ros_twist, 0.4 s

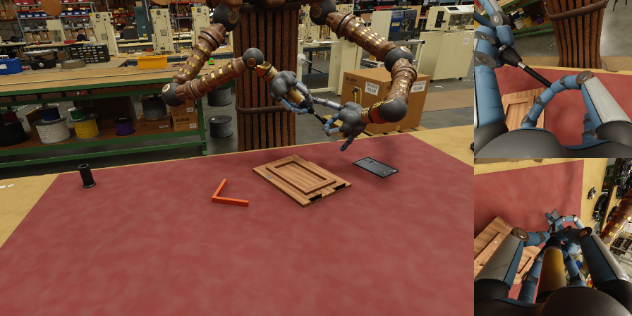R 514 -2 240, 17 71 -68, 80 30 51, 24, tips 0 -22 178, 24 -3 178, 3 22 177, -20 3 178. L 534 84 157, -80 -43 -42, -58 72 37, 0, tips 0 8 162, 132 0 168, 0 -8 162, -132 0 169. Base. Camera 1594 -455 589, -89 13 -44, 17 98 -5

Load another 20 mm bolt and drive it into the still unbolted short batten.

right_twist: {linear: {x: -0.002, y: 0.004, z: 0.001}, angular: {x: 0.00, y: 0.00, z: 0.00}}
right_gripper: {position: 0.010}
right_thumb: {thumb_x: 0.000, thumb_y: 0.000, thumb_z: 0.000}
right_index: {index_x: 0.000, index_y: 0.000, index_z: 0.000}
right_middle: {middle_x: 0.000, middle_y: 0.000, middle_z: 0.000}
right_ring: {ring_x: 0.000, ring_y: 0.000, ring_z: 0.000}
left_twist: {linear: {x: -0.003, y: 0.003, z: 0.001}, angular: {x: -0.05, y: -0.18, z: 0.29}}
left_gripper: {position: 0.000}
left_thumb: {thumb_x: 0.000, thumb_y: 0.000, thumb_z: 0.000}
left_index: {index_x: 0.000, index_y: 0.000, index_z: 0.000}
left_middle: {middle_x: 0.000, middle_y: 0.000, middle_z: 0.000}
left_ring: {ring_x: 0.000, ring_y: 0.000, ring_z: 0.000}
cmd_vel: {linear: {x: 0.000, y: 0.000}, angular: {z: -0.002}}
